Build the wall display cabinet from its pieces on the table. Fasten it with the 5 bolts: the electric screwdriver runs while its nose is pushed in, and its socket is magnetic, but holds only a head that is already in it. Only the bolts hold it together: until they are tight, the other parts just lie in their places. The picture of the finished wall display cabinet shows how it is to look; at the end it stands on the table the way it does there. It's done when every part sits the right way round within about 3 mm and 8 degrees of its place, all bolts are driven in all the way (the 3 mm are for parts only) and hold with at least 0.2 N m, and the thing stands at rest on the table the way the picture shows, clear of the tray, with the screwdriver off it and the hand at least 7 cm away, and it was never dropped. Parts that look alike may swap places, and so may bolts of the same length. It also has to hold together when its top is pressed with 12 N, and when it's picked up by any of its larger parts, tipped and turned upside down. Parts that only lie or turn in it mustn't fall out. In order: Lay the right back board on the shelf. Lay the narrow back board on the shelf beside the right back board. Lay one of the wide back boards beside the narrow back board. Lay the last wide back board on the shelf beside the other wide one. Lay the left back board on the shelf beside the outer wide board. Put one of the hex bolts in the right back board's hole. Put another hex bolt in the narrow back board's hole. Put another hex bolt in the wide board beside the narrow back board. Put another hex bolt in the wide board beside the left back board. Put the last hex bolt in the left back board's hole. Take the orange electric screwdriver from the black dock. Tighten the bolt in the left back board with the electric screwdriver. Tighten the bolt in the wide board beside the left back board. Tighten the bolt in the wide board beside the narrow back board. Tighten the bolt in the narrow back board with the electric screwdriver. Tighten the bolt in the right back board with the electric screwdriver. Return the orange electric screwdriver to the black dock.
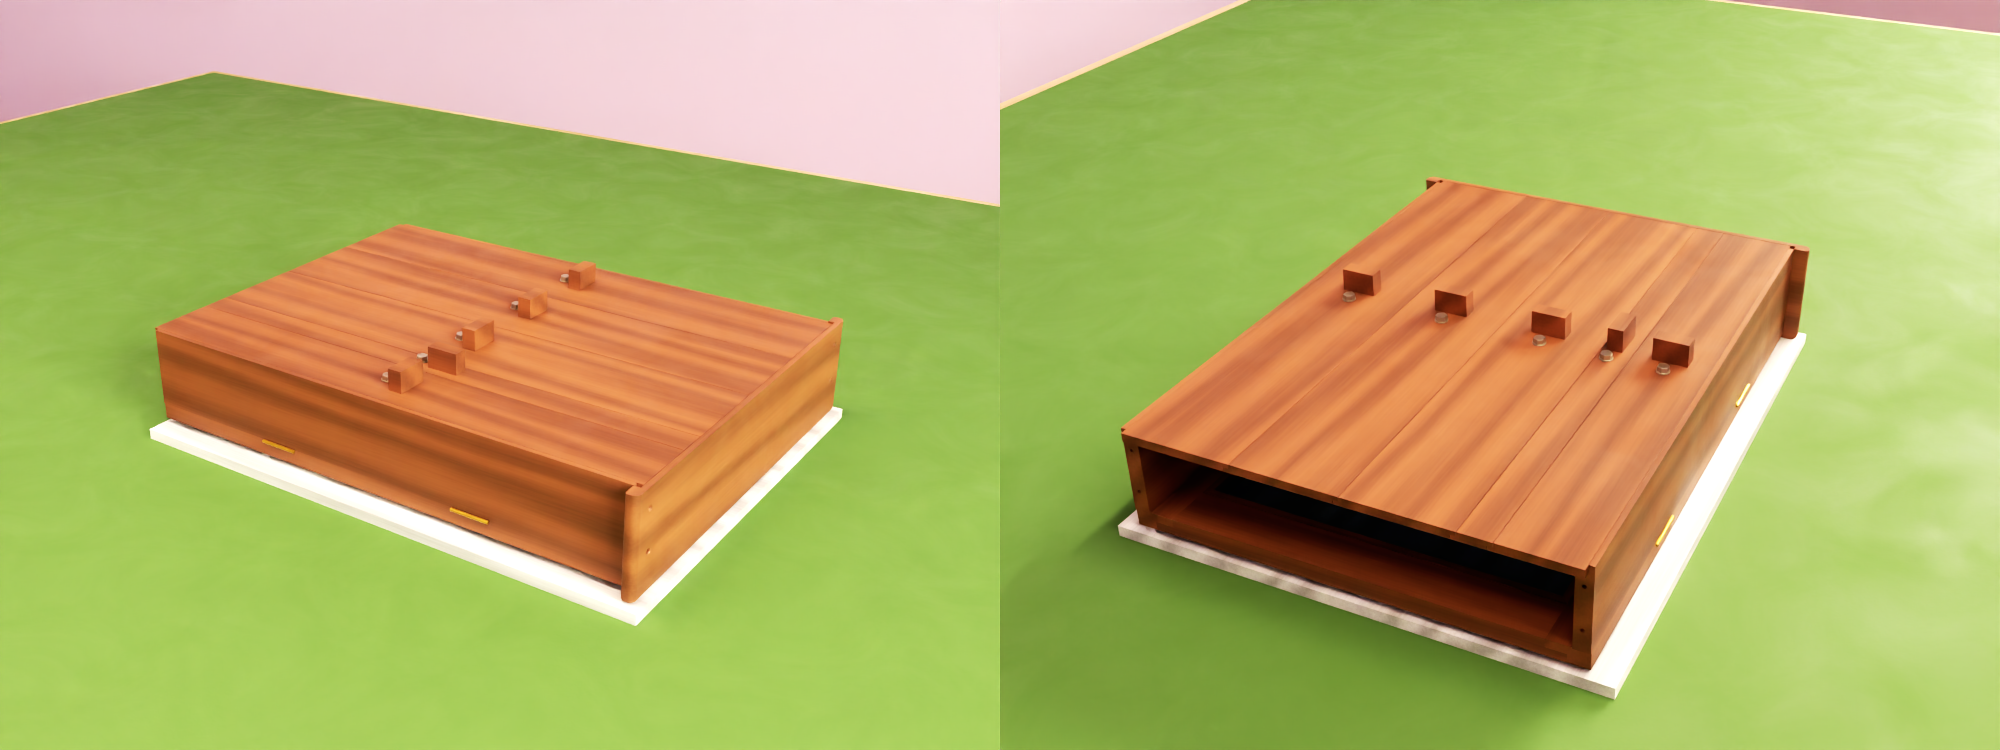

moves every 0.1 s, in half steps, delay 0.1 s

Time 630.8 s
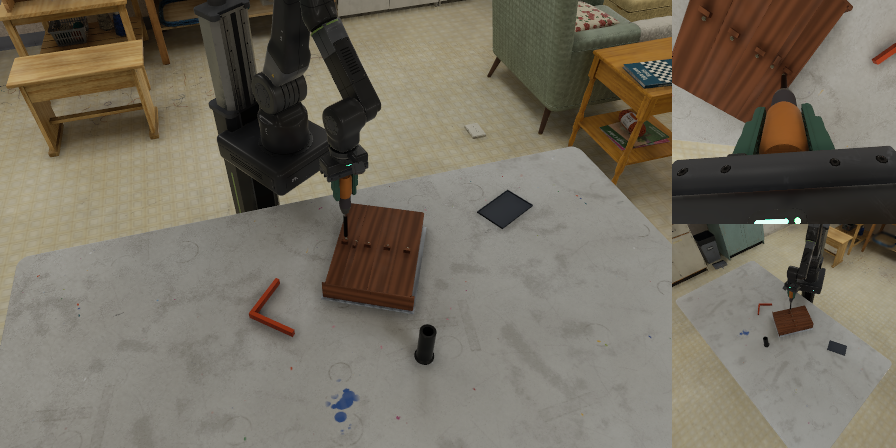C545 R501733514500600500411500453037e481598562

R498508501
R498506501
R498506501
R498508501
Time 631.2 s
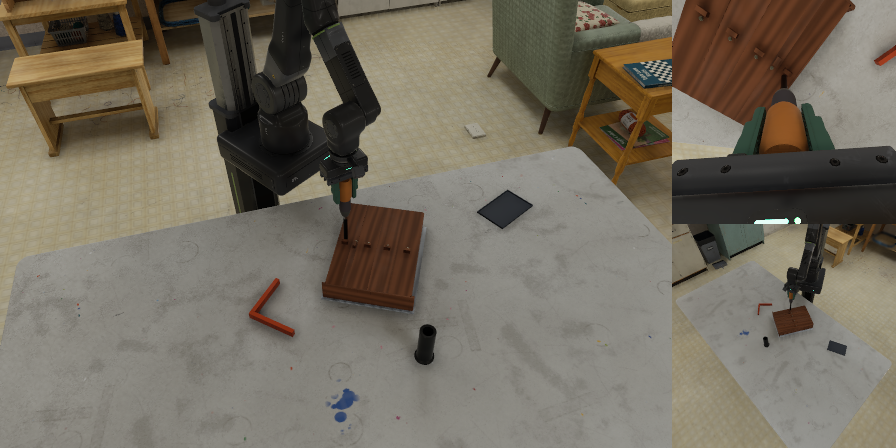C545 R500735513500600500412500453037e482599560

R499510503
R499508503
R498508501
hold
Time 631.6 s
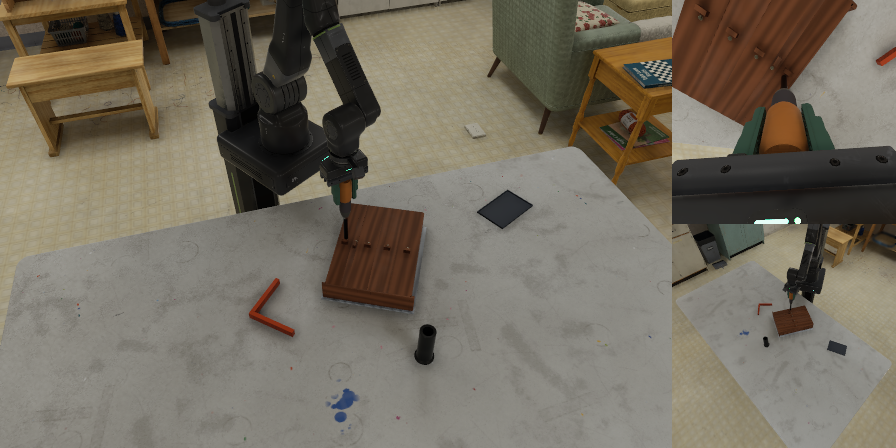C545 R501736514500600500412501453037e483599560

R499508503
hold
hold
hold
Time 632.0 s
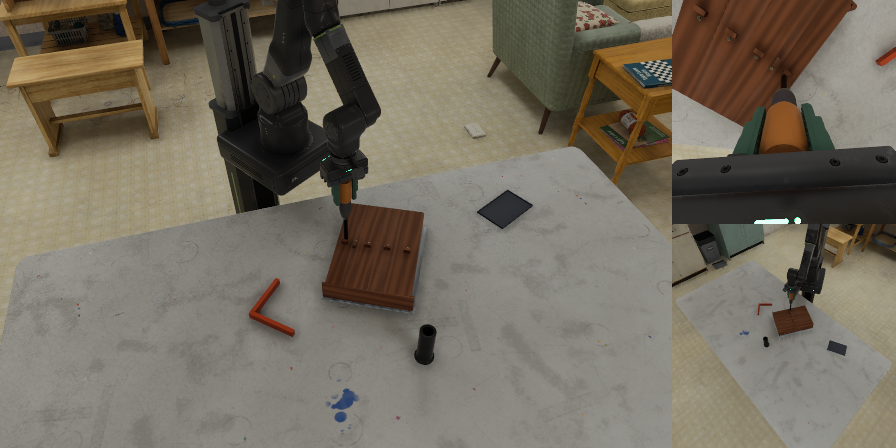C545 R501737514500600500411500453037e483600559

R498506501
hold
hold
hold
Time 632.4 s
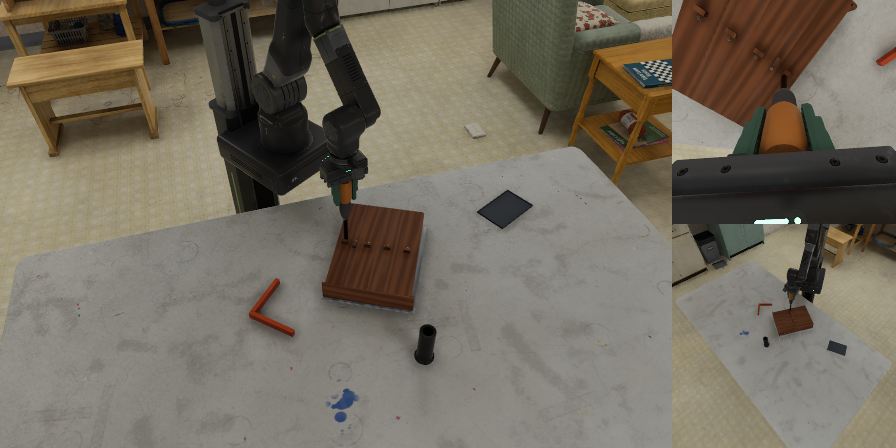C545 R500737514500600500412500453037e483600559

hold
hold
hold
R499506503
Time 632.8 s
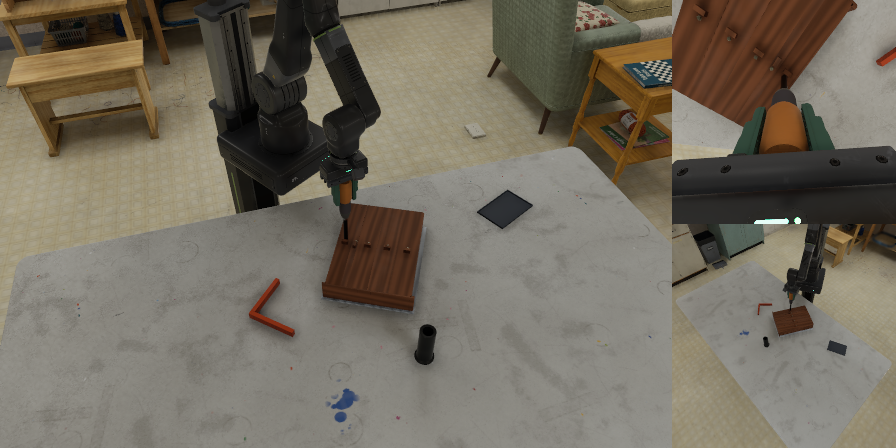C545 R500737514500600500412500453037e483600559

hold
hold
hold
R498506501
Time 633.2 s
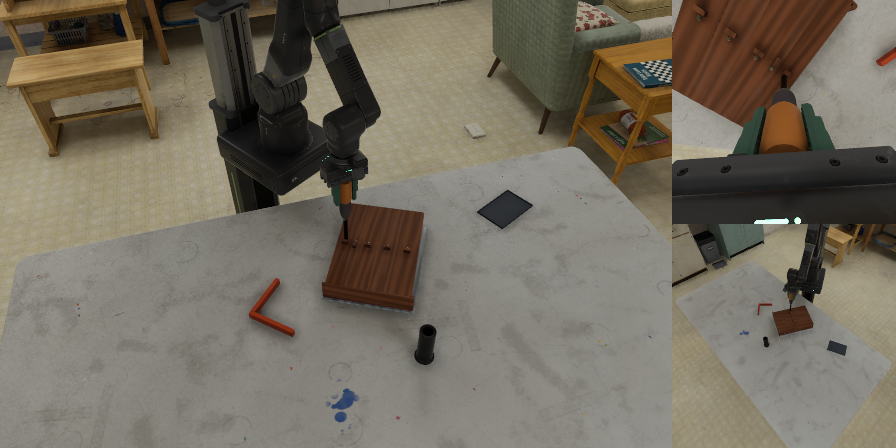C545 R501737514500600500412500453037e483600559

hold
hold
hold
hold
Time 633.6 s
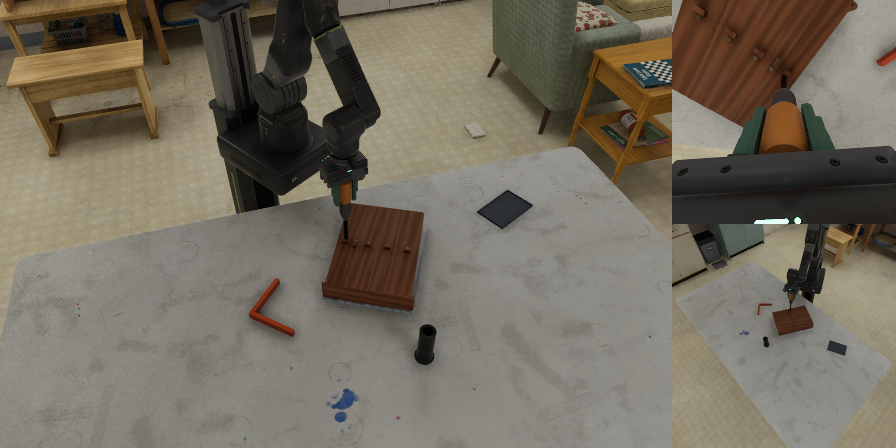C545 R500737514500600500412500453037e483600559

R499506503
hold
hold
hold
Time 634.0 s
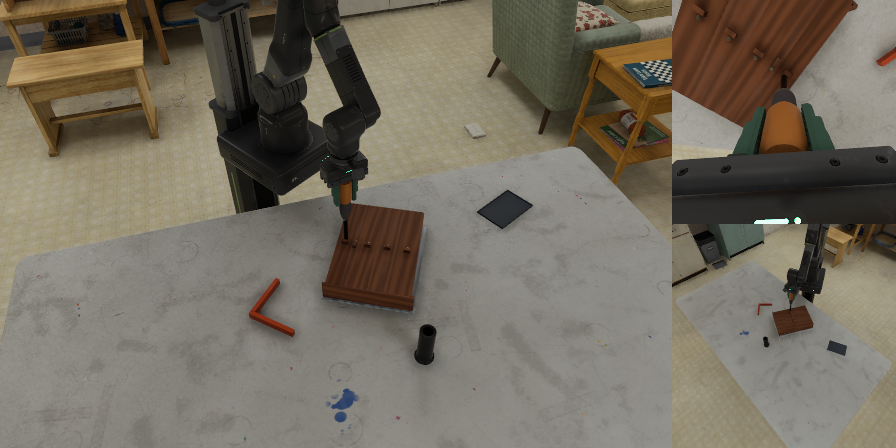C545 R501737514500600500412500453037e484600559

R498506501
hold
hold
hold
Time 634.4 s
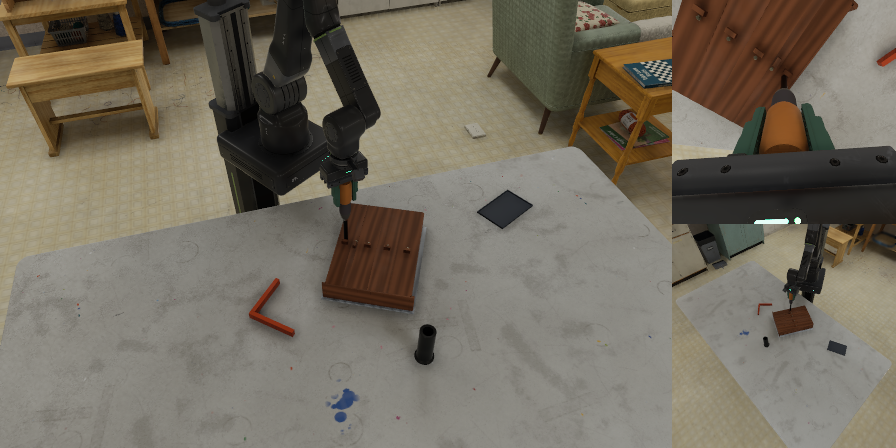C545 R500738514500600500412500453037e484600559

hold
hold
R498506501
hold
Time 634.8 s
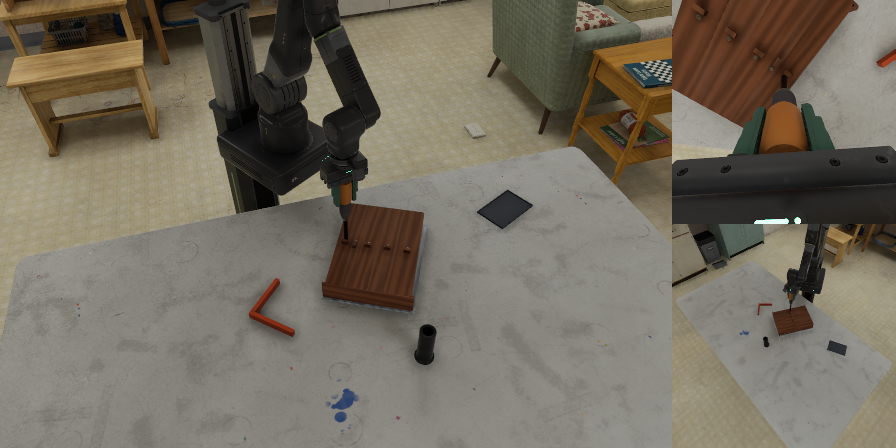C545 R500738514500600500412500453037e484600559

hold
hold
hold
hold
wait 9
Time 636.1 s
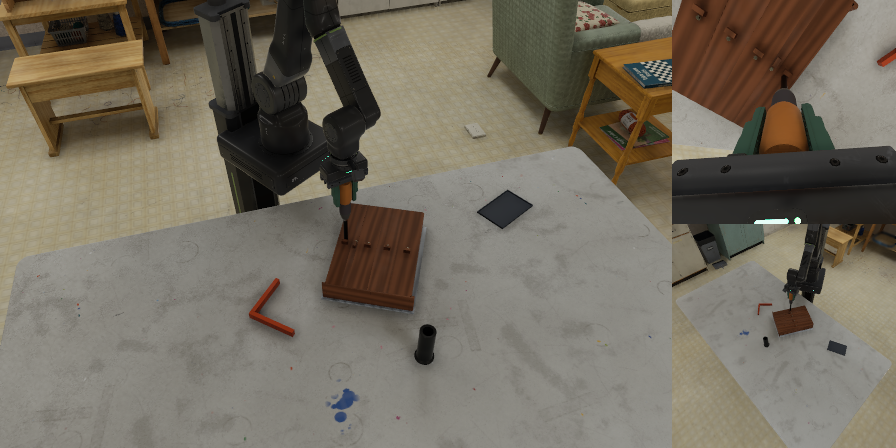C545 R500738514500600500412500453037e484600558

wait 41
R499504503
R499500503
R498492501
R500482500
R503468494
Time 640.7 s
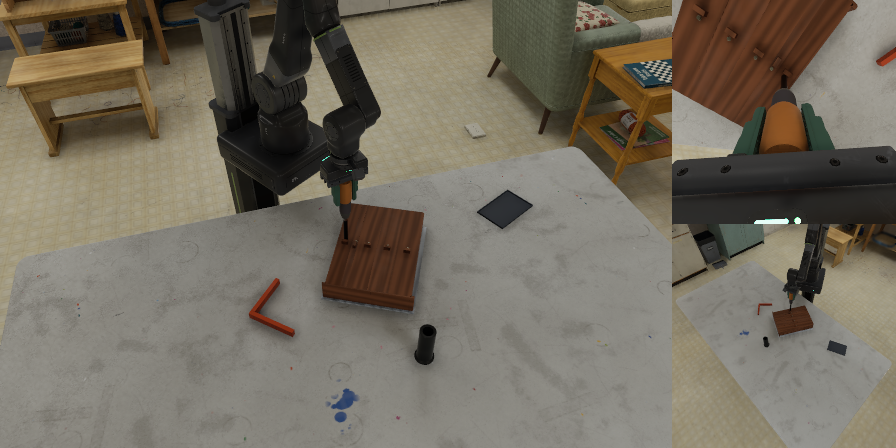C545 R500737514500600500412500453037e483600559

R511452478500502500500
R519452460500504500500
R533458439500504500500
R541464424500504500500
